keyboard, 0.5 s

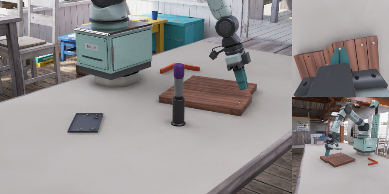R 345 514 1507, 28 95 -16, -46 -1 -89, 6. Camera 583, -1 34 94, 100 1 0

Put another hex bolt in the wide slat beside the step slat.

> d7 f7 w1 l1 x6
